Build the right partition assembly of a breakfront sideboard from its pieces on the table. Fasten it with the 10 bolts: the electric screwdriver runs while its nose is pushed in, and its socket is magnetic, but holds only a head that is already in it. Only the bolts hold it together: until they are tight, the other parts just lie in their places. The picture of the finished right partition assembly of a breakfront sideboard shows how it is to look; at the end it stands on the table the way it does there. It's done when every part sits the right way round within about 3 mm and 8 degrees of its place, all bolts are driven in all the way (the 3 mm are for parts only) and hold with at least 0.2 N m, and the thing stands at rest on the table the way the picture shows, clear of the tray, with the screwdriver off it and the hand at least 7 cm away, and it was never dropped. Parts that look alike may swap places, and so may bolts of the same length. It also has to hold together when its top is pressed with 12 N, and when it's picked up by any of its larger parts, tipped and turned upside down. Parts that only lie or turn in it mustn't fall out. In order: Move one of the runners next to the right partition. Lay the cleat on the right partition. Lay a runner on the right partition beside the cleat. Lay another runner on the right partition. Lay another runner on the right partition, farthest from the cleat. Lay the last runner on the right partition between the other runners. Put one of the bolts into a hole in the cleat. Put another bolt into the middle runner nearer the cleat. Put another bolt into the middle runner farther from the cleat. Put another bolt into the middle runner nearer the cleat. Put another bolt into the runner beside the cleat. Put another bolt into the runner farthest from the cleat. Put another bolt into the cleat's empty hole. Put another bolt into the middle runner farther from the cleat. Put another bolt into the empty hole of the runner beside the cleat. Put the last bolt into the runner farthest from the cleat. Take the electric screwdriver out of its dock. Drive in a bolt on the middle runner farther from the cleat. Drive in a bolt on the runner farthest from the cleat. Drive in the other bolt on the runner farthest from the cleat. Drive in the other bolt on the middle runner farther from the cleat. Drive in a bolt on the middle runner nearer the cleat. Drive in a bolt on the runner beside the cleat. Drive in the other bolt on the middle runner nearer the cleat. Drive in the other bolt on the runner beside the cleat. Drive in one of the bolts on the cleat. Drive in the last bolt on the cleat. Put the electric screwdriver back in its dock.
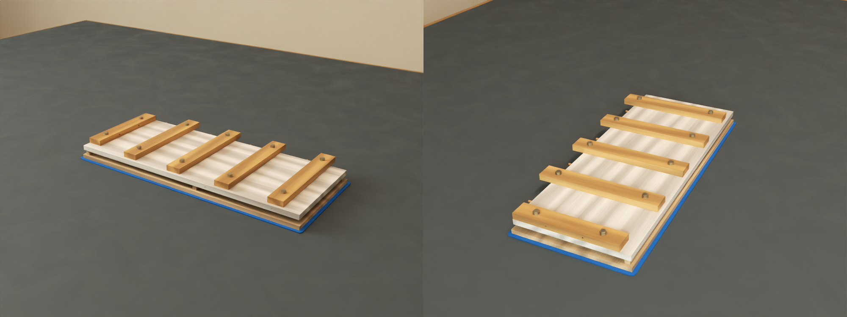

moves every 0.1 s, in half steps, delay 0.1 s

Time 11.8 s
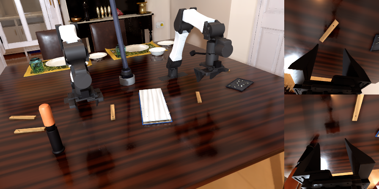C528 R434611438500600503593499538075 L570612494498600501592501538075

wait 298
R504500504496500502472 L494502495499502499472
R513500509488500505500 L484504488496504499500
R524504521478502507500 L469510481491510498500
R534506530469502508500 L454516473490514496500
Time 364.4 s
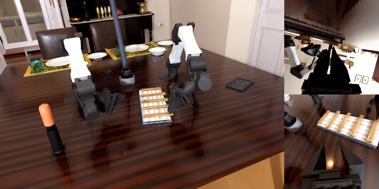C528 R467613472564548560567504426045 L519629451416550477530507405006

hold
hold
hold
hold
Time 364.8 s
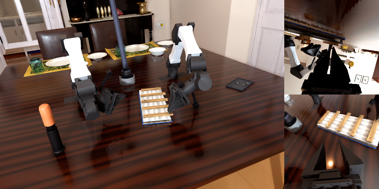C528 R467613472564548560567504426045 L519629451416550477530507405006

hold
hold
hold
hold
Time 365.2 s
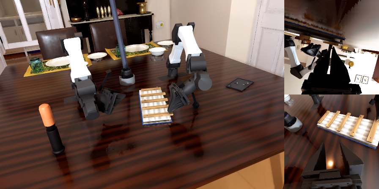C528 R467613472564548560567504426045 L519629451416550477530507405006

hold
hold
hold
hold
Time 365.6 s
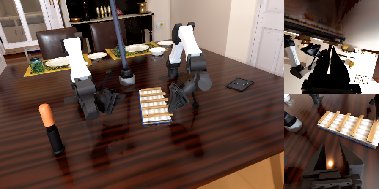C528 R467613472564548560567504426045 L519629451416550477530507405006

hold
hold
hold
L499514501504500498514
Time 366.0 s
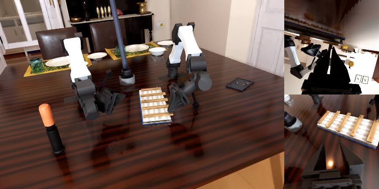C528 R467613472564548560567504426045 L519629451416550477530507405006

L499514501504500498508
hold
hold
L499510501
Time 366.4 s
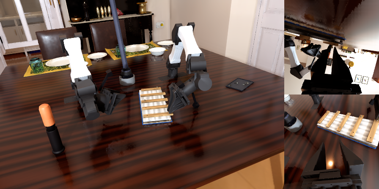C528 R467613472564548560567504426045 L519629451416550477530507405014

L503492500501498499500
L510464495499496499500
L515444498498494496500
L528434501501492493500
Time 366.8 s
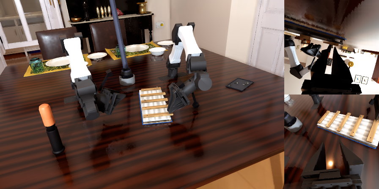C528 R467613472564548560567504426045 L520628451416550477531508405014

L552450514509484490500
L575474526518476486500
L593494542523470483500
L598506555529468483503
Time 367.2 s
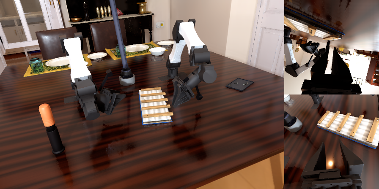C528 R467613472564548560567504426045 L530623454423558473542514410014

L598510565533466481500
L599508569534466482496
L598504573534464482500
L597500575533464484500
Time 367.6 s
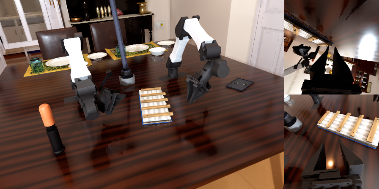C528 R467613472564548560567504426045 L549626465436572471562526426013

L594498575531464482500
L595496573531462482500
L595500571532462485500
L598506568533460487500
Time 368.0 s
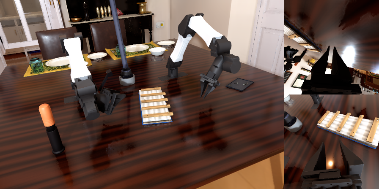C528 R467613472564548560567504426045 L568627478452584474581531450013

L600504565532460485500
L603502562530460484500
L602504563529460485500
L602506563530458487500
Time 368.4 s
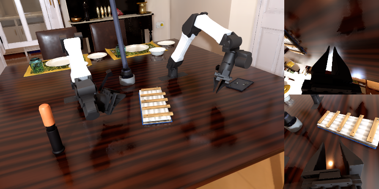C528 R467613472564548560567504426045 L587627490467592480593529479013

L603506564528458487500
L603504564525458487500
L602504563523458486500
L602506563523458486500
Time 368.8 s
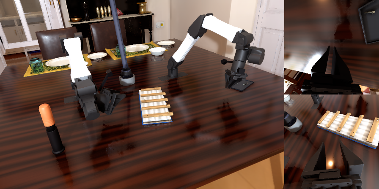C528 R467613472564548560567504426045 L606627502480597488597521509013

L596508566522458487500
L589508568521460489500
L578510566518464489500
L567512560516468490500
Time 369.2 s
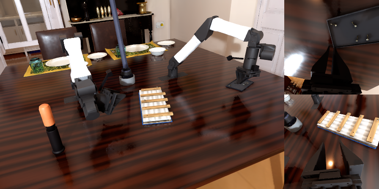C528 R467613472564548560567504426045 L625627513492600497593509537013

L551522551514474493500
L541534541512480495500
L525540530510486498500
L514538518
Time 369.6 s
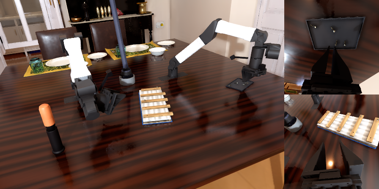C528 R467613472564548560567504426045 L633631522496600503586502551013

L508528509
hold
hold
hold
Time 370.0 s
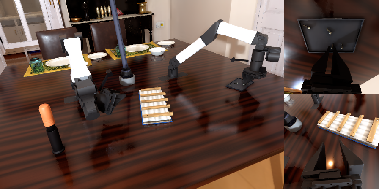C528 R467613472564548560567504426045 L634634523497600503586501552013

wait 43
L502516507503500500500
L503518505504502501500
L505518507504504501500
L507516507
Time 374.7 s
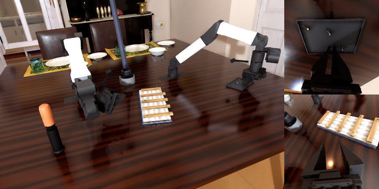C528 R467613472564548560567504426045 L634635523496600504586501551013

L506514505503502500500
L504516504
hold
hold
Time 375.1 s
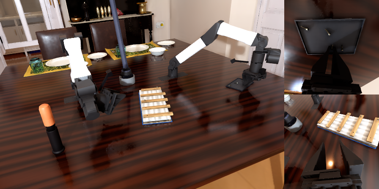C528 R467613472564548560567504426045 L635636523497600504586501550013

hold
L503514505
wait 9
L503514505504502501487
hold
hold
hold
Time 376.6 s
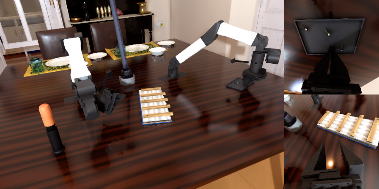C528 R467613472564548560567504426045 L635636523497600504586501550006

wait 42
L501496499500504500500
L499470492496508499500
L501464496497518497500
L504472501500528494500
L504476504500538494500
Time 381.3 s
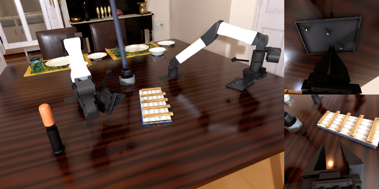C528 R467613472564548560567504426045 L635634523497600505591501541006

L502474504500546494500
L501476501498554496500
L501482501498560496500
L501488501500562497500
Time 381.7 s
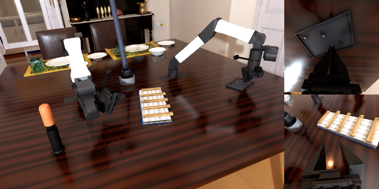C528 R467613472564548560567504426045 L635632524499600505600501508006

L500490500500564497500
L500488497500562497500
L500486497500558497500
L501486496501552496500
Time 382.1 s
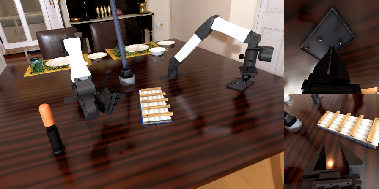C528 R467613472564548560567504426045 L634632524499600505595502468006

L500488494501546496500
L500490494501540496500
L500492494500534497500
L500498497500526497500
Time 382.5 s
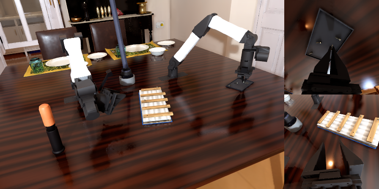C528 R467613472564548560567504426045 L634632523500600506583503444006

L501504496500516494500
L501504496500510494500
hold
hold
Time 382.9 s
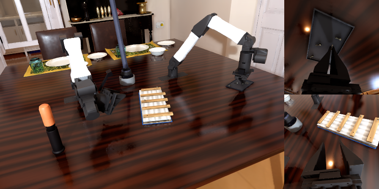C528 R467613472564548560567504426045 L633635523500600506579503439006

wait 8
L504498498500502497500
L504510501503502500500
L504514501
L504516501
hold
hold
hold
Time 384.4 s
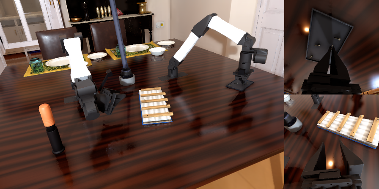C528 R467613472564548560567504426045 L634635523501600506579503438006

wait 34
L500514503
L501506501
L501498501500500500514
L503496500499500499507
hold
hold
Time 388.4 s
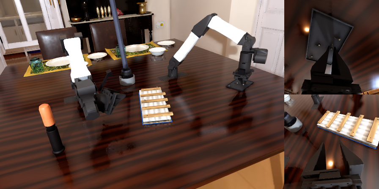C528 R467613472564548560567504426045 L634635523501600505579503439013

L501494499
L503476497500500497500
L504458498501502496500
L503460500515502486500
L500472500531502477500
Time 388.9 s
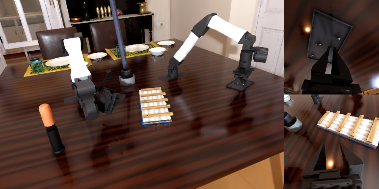C528 R467613472564548560567504426045 L634632524503600510579504438013

L498488496539502471500
L497506495539504471500
L496526499528502480500
L493540502
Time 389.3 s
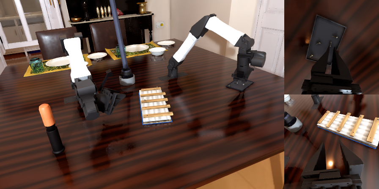C528 R467613472564548560567504426045 L634630522521593531578503438013

L495534503507500498500
hold
hold
hold
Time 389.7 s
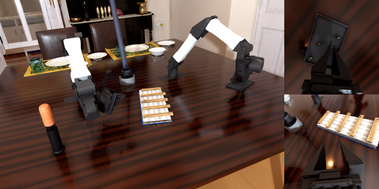C528 R467613472564548560567504426045 L633633523522592532578503438013

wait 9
L499512501
L499516501
L501518501504500501500
L503520503
L503520500
L503516497503500500500
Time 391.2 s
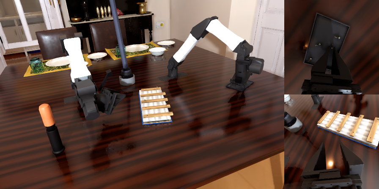C528 R467613472564548560567504426045 L633635523521592533578505438013

L501516499
L503516500503500500500
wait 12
L503516500503500500487
hold
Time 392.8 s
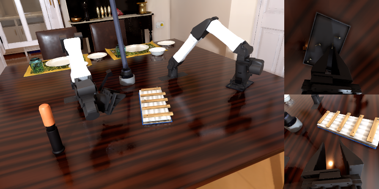C528 R467613472564548560567504426045 L634635523521592533578504438011

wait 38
L500498497500500500500
L497470492496500499500
L489450485493500499500
L480436477489500498500
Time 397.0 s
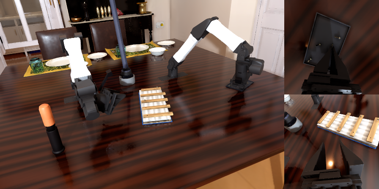C528 R467613472564548560567504426045 L633634523520592533578506438006

L461438466480502498500
L436452454473504503500
L408468453471506509500
L391482457471508512500
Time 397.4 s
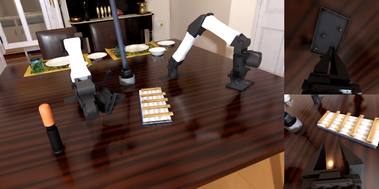C528 R467613472564548560567504426045 L624625516519596522577499436006

L383486463471508515500
L380486466471508517500
L378486472470508519500
L378486478472508520500
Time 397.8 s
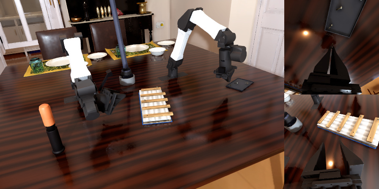C528 R467613472564548560567504426045 L602623509509600503573495432006

L379488483473508522500
L376492486475510523500
L375496491475512526500
L375500494476512527500
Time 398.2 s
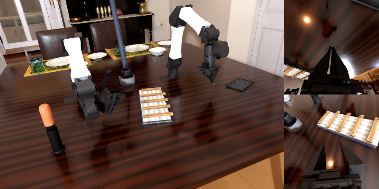C528 R467613472564548560567504426045 L578622506494599486569494428006

L378502499478514528500
L378504505479516530500
L376504508481518531500
L376504511482518532500
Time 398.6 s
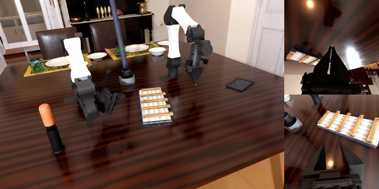C528 R467613472564548560567504426045 L555623506473593475562496422006

L377504512484520534500
L376502513487522536500
L376500516488526538500
L376498519490528539500
